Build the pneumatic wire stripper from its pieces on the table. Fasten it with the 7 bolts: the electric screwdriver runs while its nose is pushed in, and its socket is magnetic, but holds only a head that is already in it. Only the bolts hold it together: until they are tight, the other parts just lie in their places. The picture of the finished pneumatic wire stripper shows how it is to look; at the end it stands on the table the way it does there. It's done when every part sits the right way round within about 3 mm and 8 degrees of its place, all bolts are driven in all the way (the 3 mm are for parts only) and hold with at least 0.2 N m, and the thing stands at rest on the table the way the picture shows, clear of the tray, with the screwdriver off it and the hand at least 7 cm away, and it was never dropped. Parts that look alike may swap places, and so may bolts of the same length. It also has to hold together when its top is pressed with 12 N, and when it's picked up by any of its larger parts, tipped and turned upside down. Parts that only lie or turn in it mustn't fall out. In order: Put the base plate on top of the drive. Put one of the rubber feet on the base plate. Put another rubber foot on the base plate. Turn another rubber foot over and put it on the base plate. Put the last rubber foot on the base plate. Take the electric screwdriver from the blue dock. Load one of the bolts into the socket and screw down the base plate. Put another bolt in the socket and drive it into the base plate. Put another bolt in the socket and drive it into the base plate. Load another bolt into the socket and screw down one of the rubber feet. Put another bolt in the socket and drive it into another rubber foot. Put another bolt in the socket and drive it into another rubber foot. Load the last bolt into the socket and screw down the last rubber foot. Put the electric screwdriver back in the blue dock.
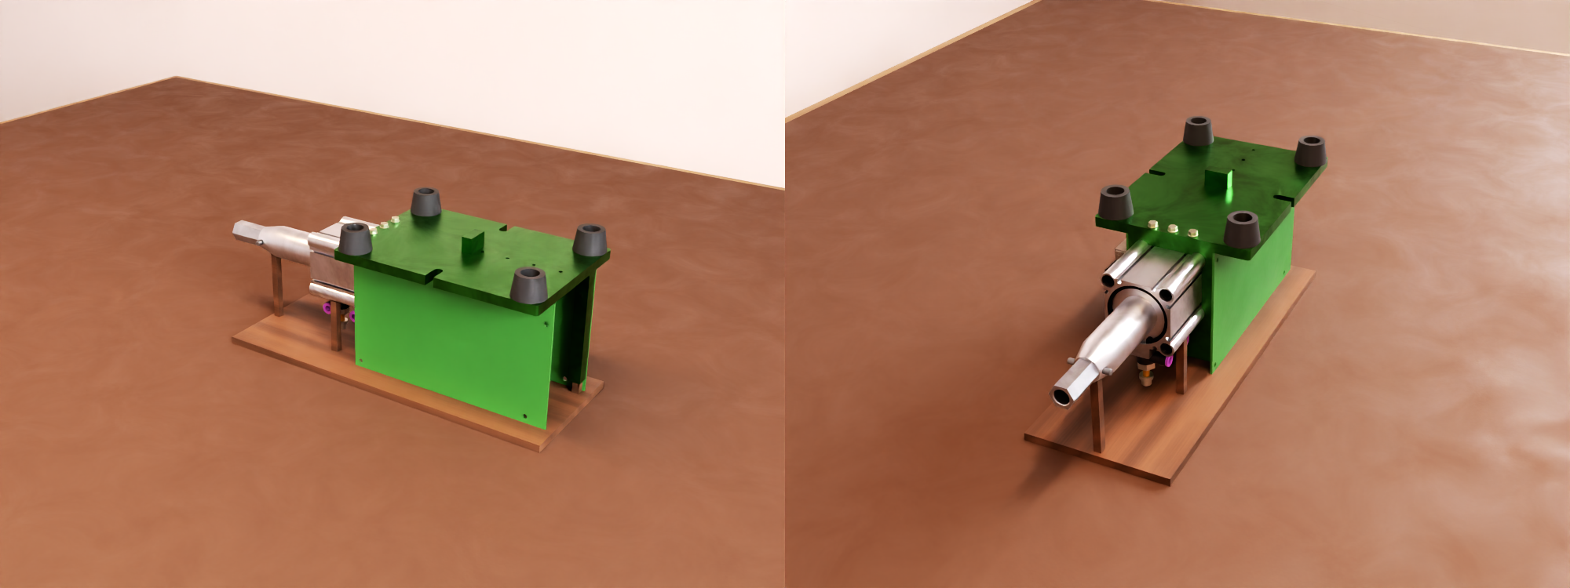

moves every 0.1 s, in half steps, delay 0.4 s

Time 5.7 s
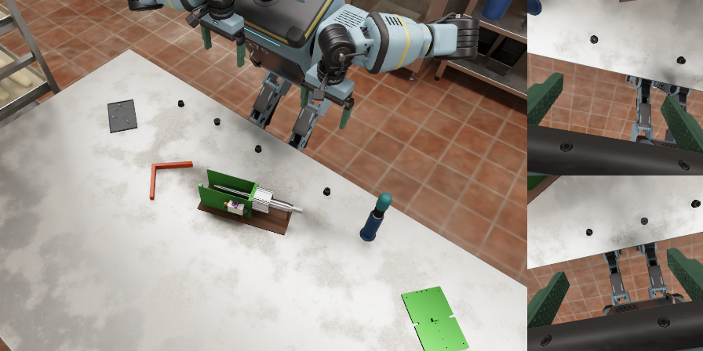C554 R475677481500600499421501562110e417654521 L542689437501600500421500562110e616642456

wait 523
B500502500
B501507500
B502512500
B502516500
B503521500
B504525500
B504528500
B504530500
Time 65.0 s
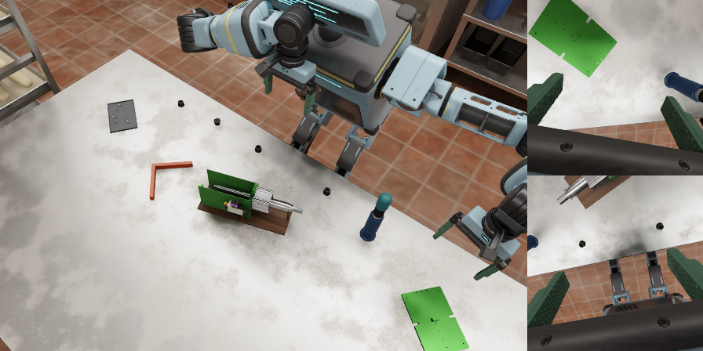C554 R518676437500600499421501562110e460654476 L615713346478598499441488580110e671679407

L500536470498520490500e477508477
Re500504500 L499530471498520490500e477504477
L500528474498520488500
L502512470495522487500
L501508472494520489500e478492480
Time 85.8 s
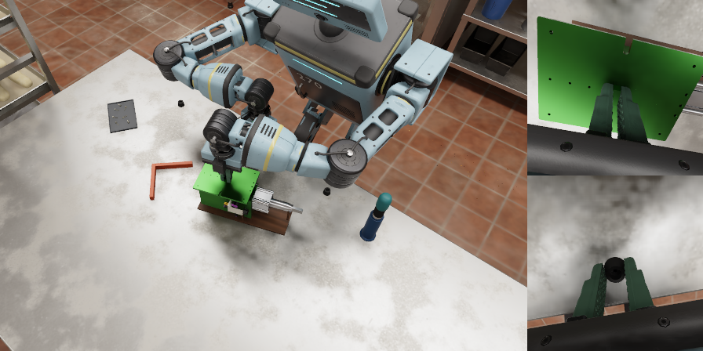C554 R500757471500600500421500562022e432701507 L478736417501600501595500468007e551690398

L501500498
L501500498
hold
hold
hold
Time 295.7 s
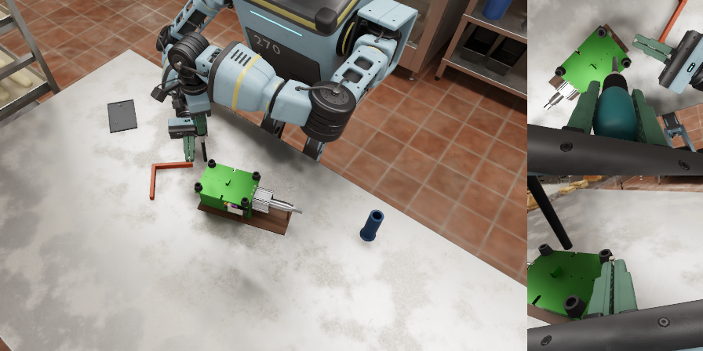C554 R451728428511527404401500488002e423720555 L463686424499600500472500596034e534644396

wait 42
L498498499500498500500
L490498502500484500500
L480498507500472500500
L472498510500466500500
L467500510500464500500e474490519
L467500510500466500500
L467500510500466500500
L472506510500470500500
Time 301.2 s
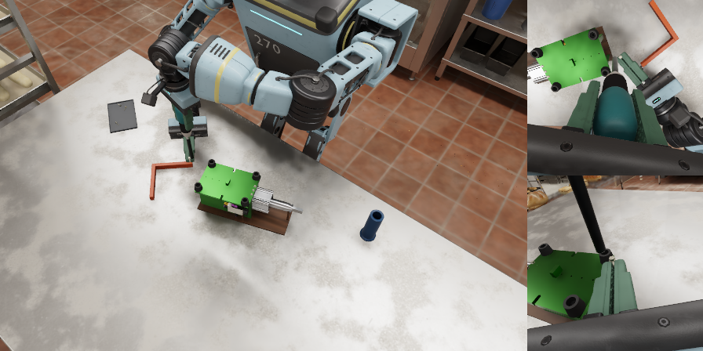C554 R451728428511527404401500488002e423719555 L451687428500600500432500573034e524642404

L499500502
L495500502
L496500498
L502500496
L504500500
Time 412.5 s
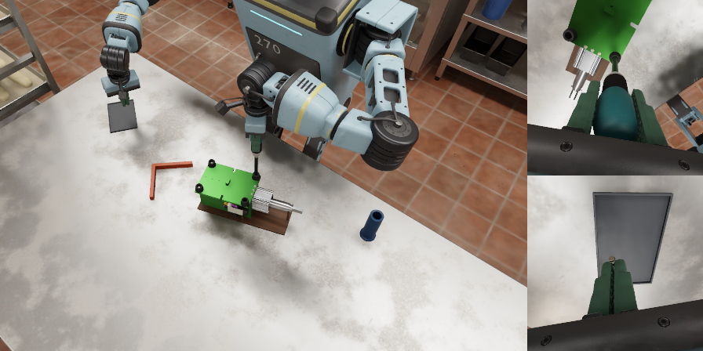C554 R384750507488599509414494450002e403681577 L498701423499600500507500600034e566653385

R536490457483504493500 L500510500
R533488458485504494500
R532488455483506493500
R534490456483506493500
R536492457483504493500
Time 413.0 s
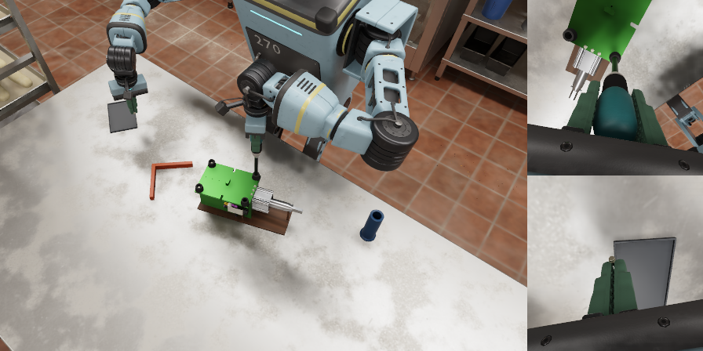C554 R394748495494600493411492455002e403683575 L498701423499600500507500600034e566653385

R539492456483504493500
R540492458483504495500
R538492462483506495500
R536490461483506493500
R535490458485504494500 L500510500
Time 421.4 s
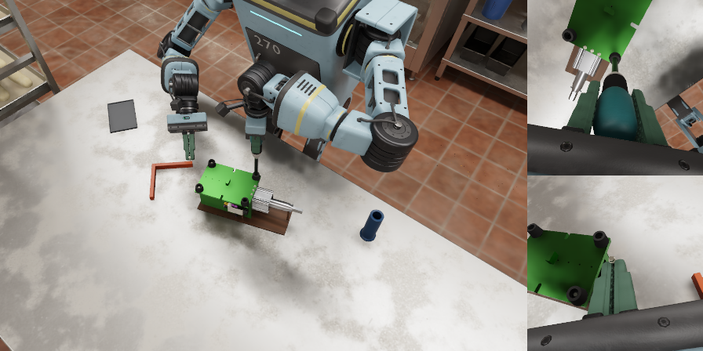C554 R451728430509554416401500489002e425722546 L498702423499600500507500600034e566654385

L426446510500480500500e429460518
L409458509500474500500
L405458509500474500500
L409458509499474502500
L413462511499474502500
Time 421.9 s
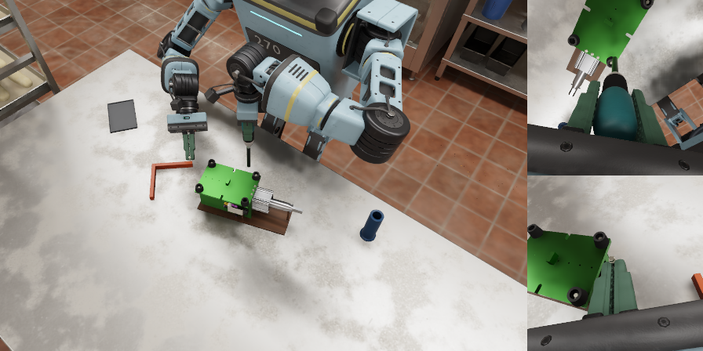C554 R451728430509554416401500489002e425722546 L488689424500600500497500600034e555646387

L429476509499478502500
L459502504
L485516500
L498510499500498500500
hold
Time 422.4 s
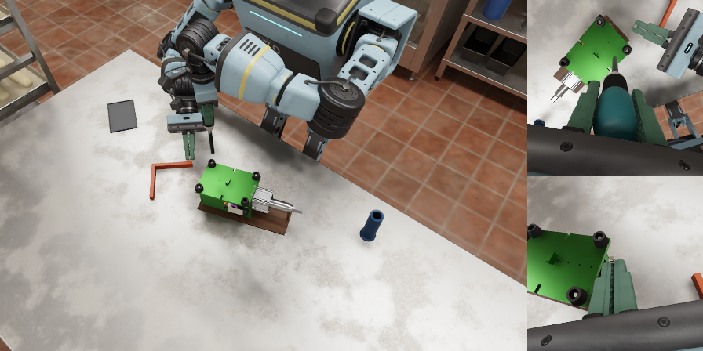C554 R451728430509554416401500489002e425722546 L464679427500600500473500596034e534639397

L500498500
hold
hold
hold
hold
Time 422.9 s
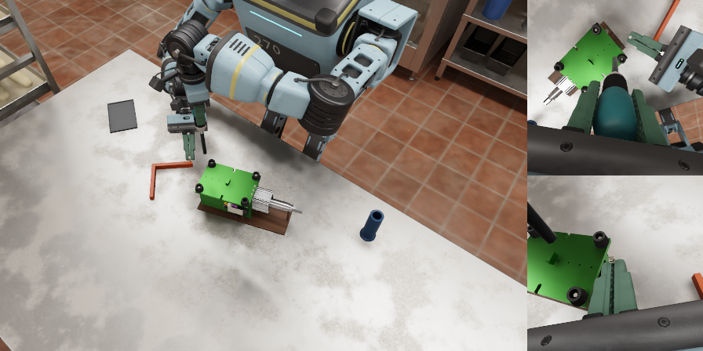C554 R451728430509554416401500489002e425722546 L462681427500600500471500596034e533640398

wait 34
L493502501
L481508503
L467514506
L455520509e464504524
L452524510
L462522508
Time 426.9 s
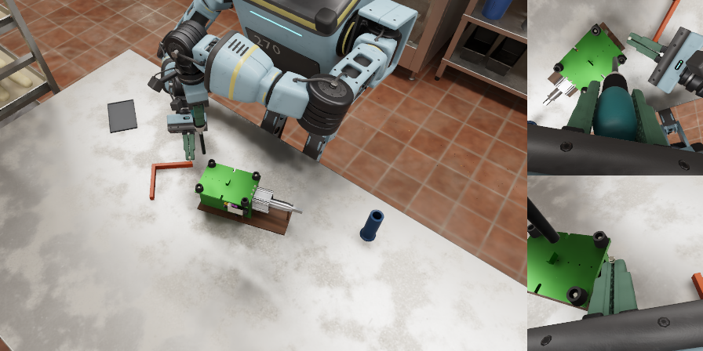C554 R451728430509554416401500489002e425722546 L460682427500600500471500596034e531641399

L478518506
L493508501
L500502500
L504502500
L502502501
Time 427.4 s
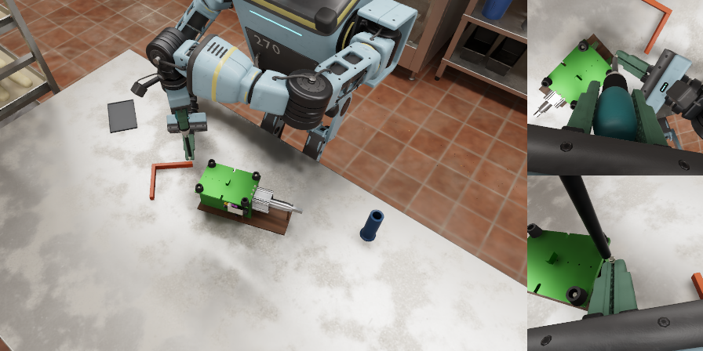C554 R451728430509554416401500489002e425722546 L450688429500600500471500596034e523643404

hold
R500498500 L497500501
L499500497
hold
L504502500
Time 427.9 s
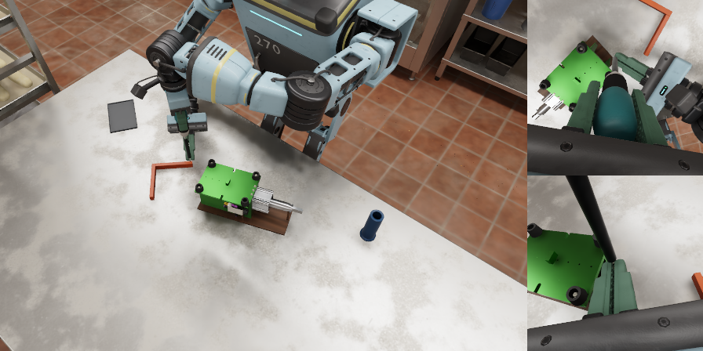C554 R451728430509554416401500489002e425722546 L450689429500600500471500596034e523644404

hold
L502504501
R500496500497500501500
hold
R500496500
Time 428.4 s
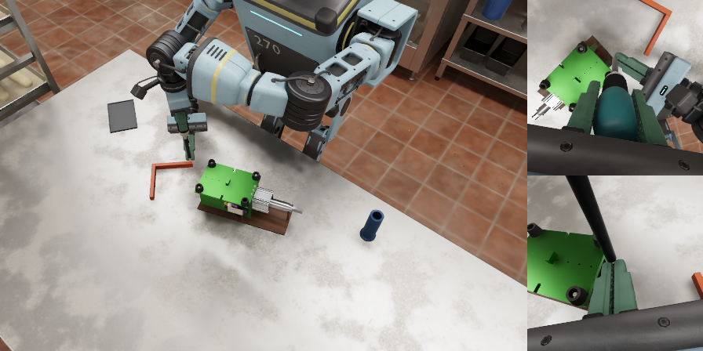C554 R451728430509554417401500489002e425722546 L451689429499600500471500596034e523644404

L500504500
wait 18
L500502500
L502498501
L502496501
hold
hold
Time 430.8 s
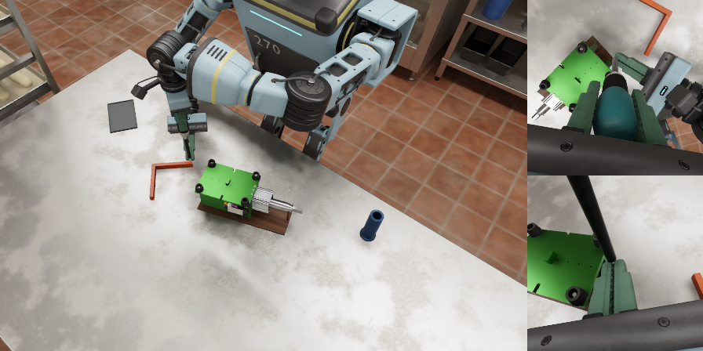C554 R451728429509554416401500489002e425722546 L450689429500600500471500596034e523644404

L502502501
L501504503
L498504504
L497502503
L498502499
L499502497
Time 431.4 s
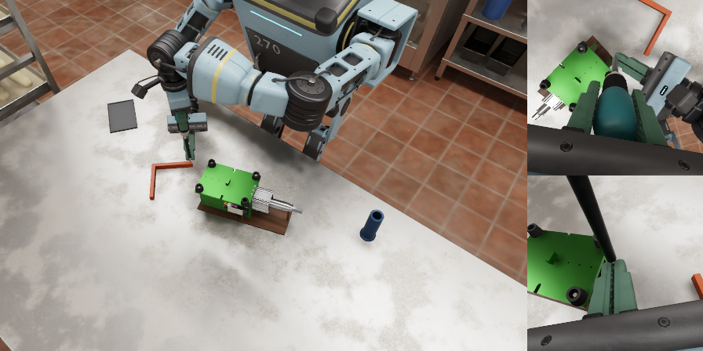C554 R451728430509554416401500489002e425722546 L451689429499600500471500596034e523644404

L503502499
L502502501
L499504502
hold
hold
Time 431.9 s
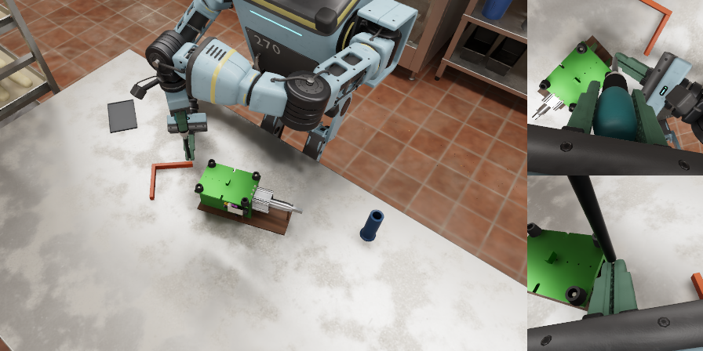C554 R451728429509554416401500489002e425722546 L450689429500600500471500596034e523644404

hold
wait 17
L500504500500490500500
L500504500500478500500
L500504500500472500500
L500504500500472500500e503496499
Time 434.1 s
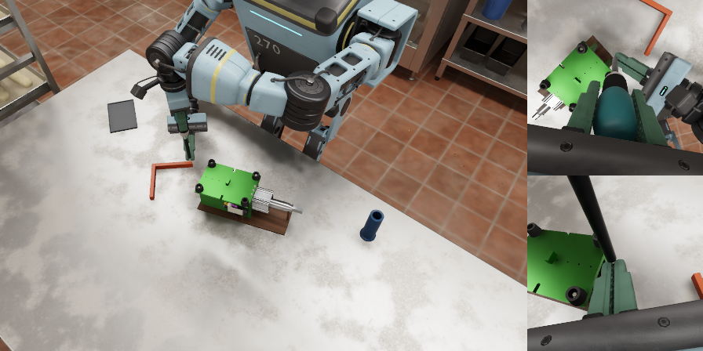C554 R451728430509554416401500489002e425722546 L450689429500600500471500596034e523644404

L500504500500472500500
L500502500499472502500
L500502500499472502500
L500504500500472500500
L500504500500470500500
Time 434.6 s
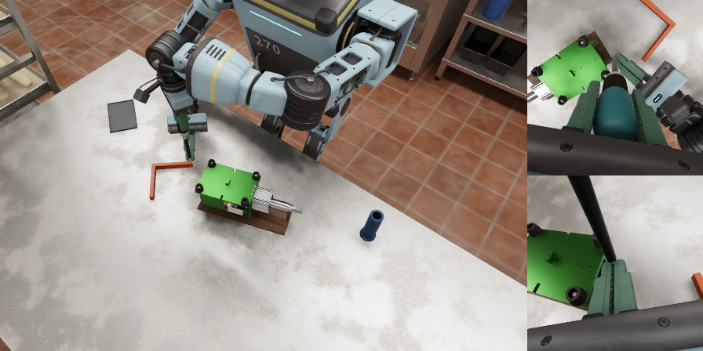C554 R451729430509554416401500489002e425722546 L450689429500600499450501586034e523643404

L500504500500470500500
L500504500502482501500
hold
L500504500500498500500
hold
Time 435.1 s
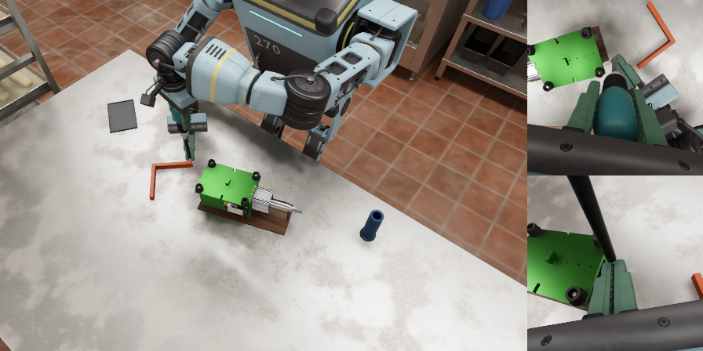C554 R451728429509554416401500489002e425722546 L450689429500600499428501570034e523643404

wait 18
L499500502
hold
hold
L502502501
hold
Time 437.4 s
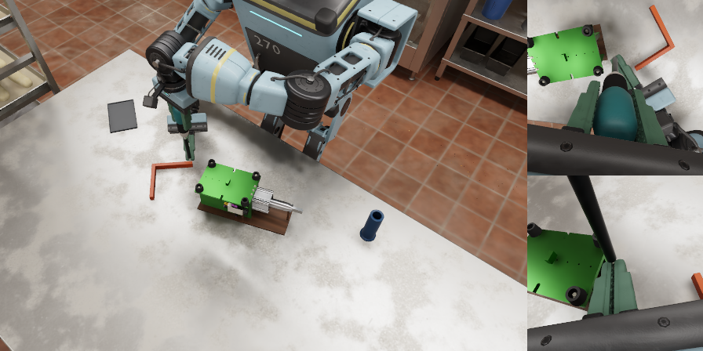C554 R451728429509554416401500489002e425722546 L450689429500600499426501568034e523643404

L501504503
L497504501
hold
L500504496
hold
L502504501
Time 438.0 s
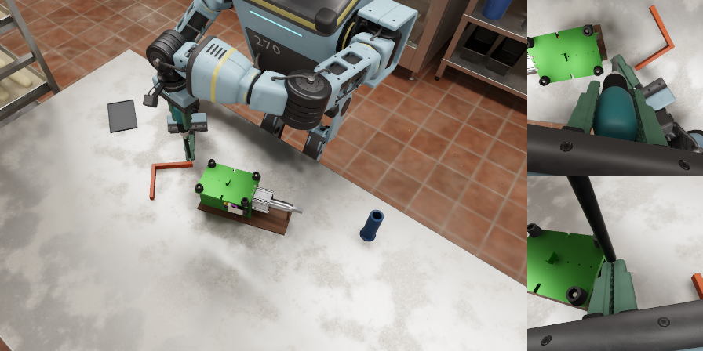C554 R451728430509554416401500489002e425722546 L450689429500600499426501568034e523643404

L501504503
L499504502
hold
hold
hold
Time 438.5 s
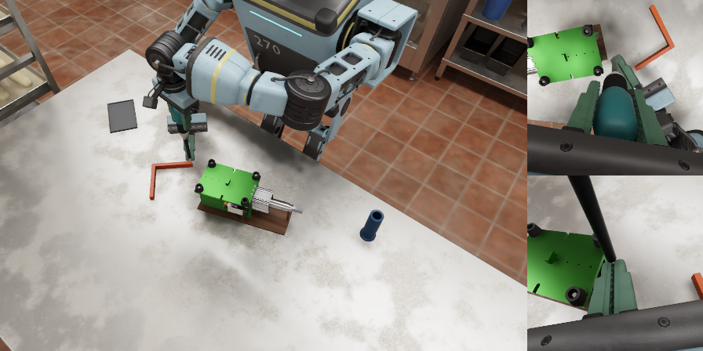C554 R451729429509554416401500489002e425722546 L450689429500600499426500568034e523643404

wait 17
L500502500
L500498500
L500496500
hold
L502502501
hold
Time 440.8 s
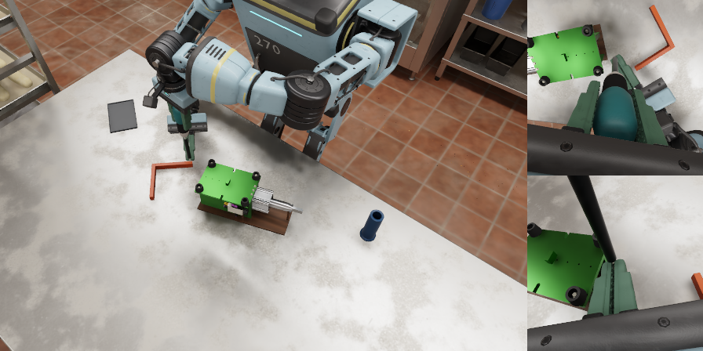C554 R451728429509554416401500489002e425722546 L450689429500600499426500568034e523643404

hold
L497502501
L496502498
L498502495e503496499
L502502496
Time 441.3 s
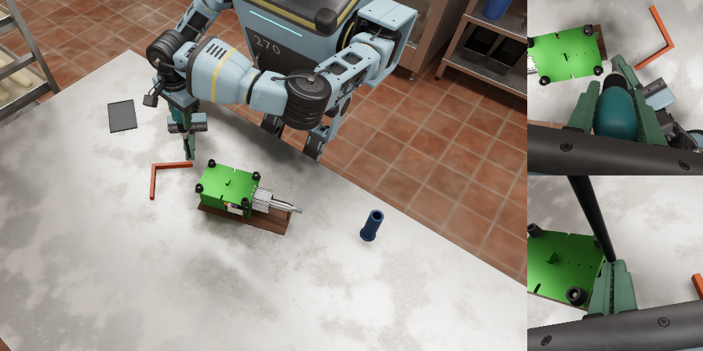C554 R451728429509554416401500489002e425722546 L450689429500600499426500568034e523643404

L504502502
hold
L499504502
L498504499
hold
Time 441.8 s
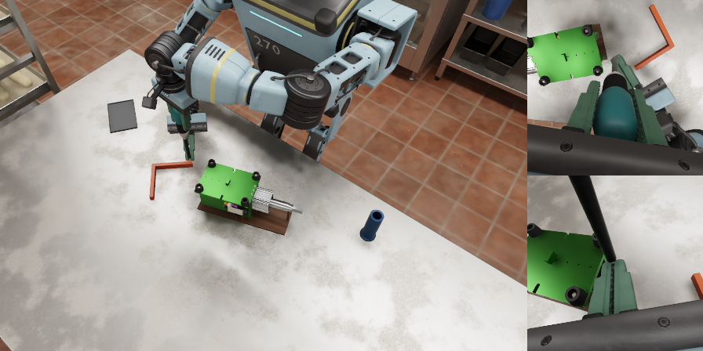C554 R451729429509554416401500489002e425722546 L450689429500600500426500568034e523643404

hold
hold
hold
hold
hold
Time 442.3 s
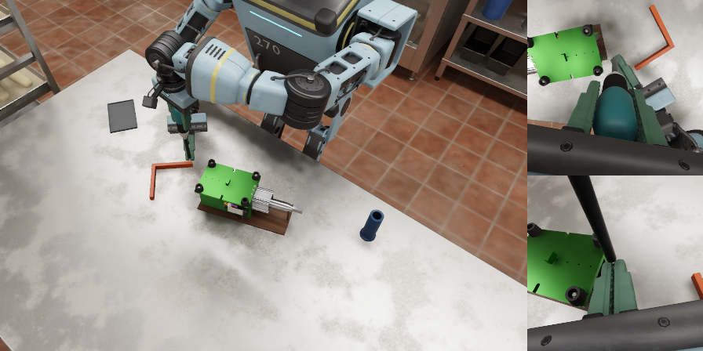C554 R451728429509554416401500489002e425722546 L450689429500600500426500568034e523643404

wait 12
L500502500
L500496500
L499494502
hold
L500500500
L502502501
L501502503
L498502504
hold
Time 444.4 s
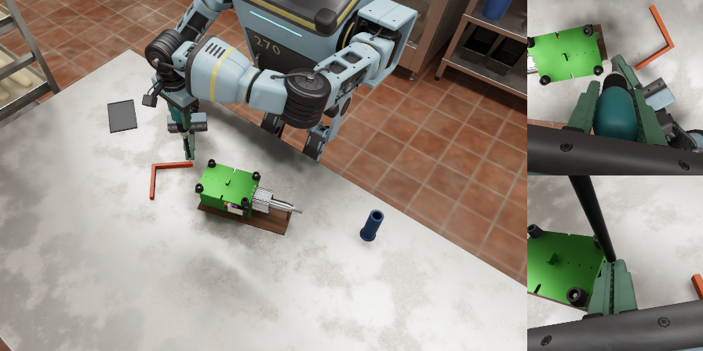C554 R451728430509553416401500489002e425722546 L450688429500600500426501568034e523643404

L499502497
L502502496
L503502497
L502502501
L500504500
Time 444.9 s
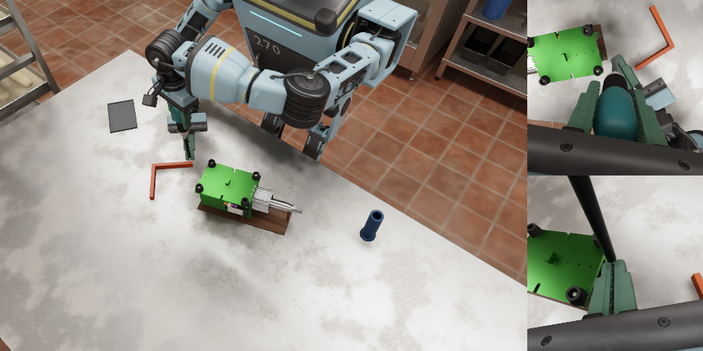C554 R451728430509554416401500489002e425722546 L450689429500600499426501568034e523643404

L497506501
hold
L500504500
hold
hold
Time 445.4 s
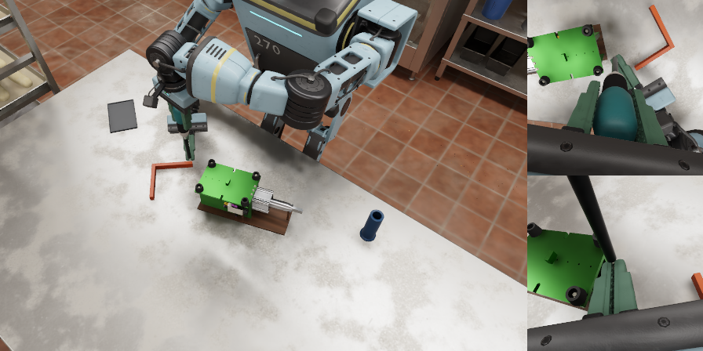C554 R451729430509554416401500489002e425722546 L450689429500600500426500568034e523643404

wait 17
L500498500
L502490501
L513480501500506500500
L534470502500516500500
L547466503502522501500
L550472504502524501500
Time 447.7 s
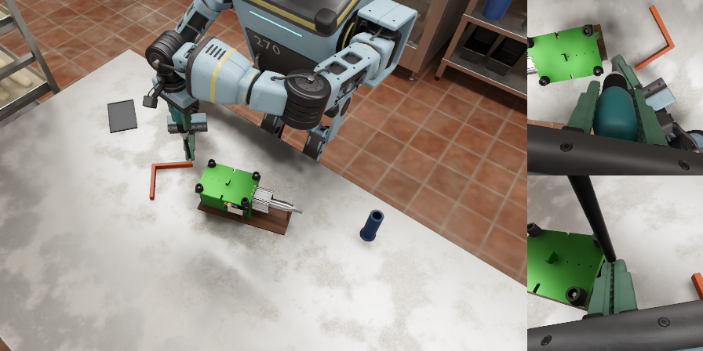C554 R451728429509554416401500489002e425722546 L450689429500600499426500568034e523643404

L537488505500518500500e529490484
L517506505
L503510503
L498506499
hold
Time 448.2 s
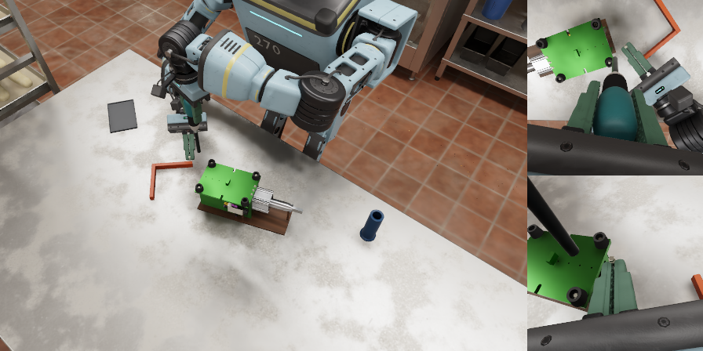C554 R451728429509553416401500489002e425722546 L460682430499600500439499579034e531640399

hold
R500500500
hold
hold
hold
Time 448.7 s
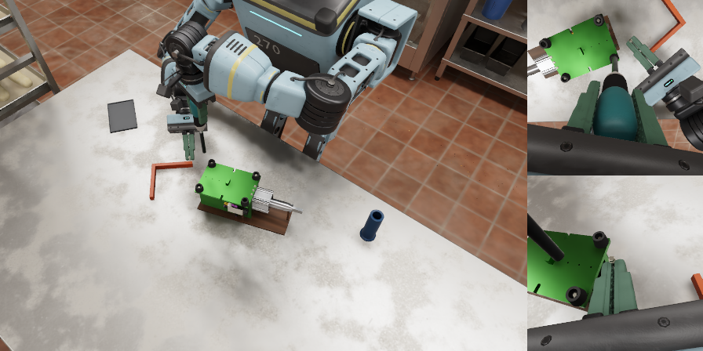C554 R451728430509553416401500489002e425722546 L461684430500600500440500580034e531640398

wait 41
L497500501500508500500
L489502500500522500500
L479504498500534500500
L470508498500536500500
L466508498500536500500
L468508499500536500500
L472508499499534502500
